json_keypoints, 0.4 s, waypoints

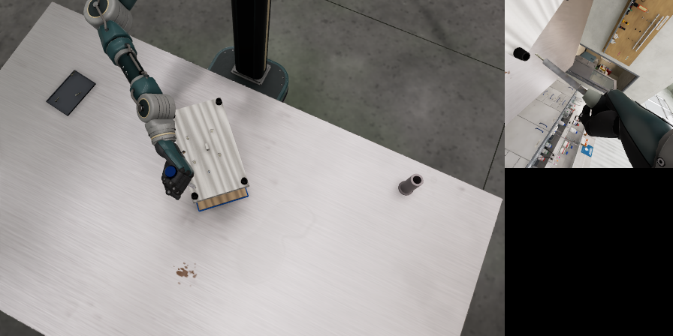R 762 194 325, 97 7 -23, -7 100 -2, 0, tips 35 64 102, 20 38 67, 5 37 67, -9 33 62, -22 32 59. Base. Camera 885 477 1310, -28 -13 -95, -44 90 1
{"arm": {"points": [645.0, 186.4, 353.0, 762.2, 184.4, 325.4, 760.8, 204.4, 325.1], "thumb": [35.0, 64.3, 102.1], "index": [20.0, 38.2, 67.1], "middle": [5.3, 37.0, 67.1], "ring": [-8.9, 33.4, 62.4], "little": [-22.0, 31.9, 59.3]}, "base": [0.0, 0.0, 0.000]}

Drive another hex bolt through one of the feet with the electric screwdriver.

{"arm": {"points": [641.0, 198.6, 338.5, 760.8, 200.0, 325.9, 758.6, 219.7, 323.4], "thumb": [34.5, 65.4, 101.4], "index": [20.9, 44.3, 58.1], "middle": [5.1, 44.9, 60.9], "ring": [-10.0, 41.2, 55.2], "little": [-22.1, 41.7, 49.0]}}
